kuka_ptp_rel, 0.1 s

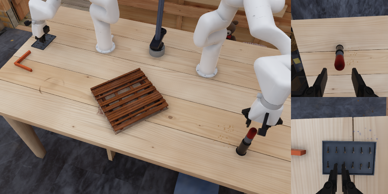R joints -11 7 -61 152 8 14 -166, 165 -722 52, -1 -21 -98, -100 4 0, 9. L joints -42 13 16 100 -4 67 -28, 534 582 234, 0 0 -100, -4 -100 0, 56. Camera 1209 348 1122, -59 -21 -78, -32 95 -1

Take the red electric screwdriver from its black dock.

R: PTP_REL {A1 -1.47, A2 0.13, A3 1.04, A4 -0.10, A5 1.14, A6 -0.39, A7 -1.05}
R: GRIP(9.7)
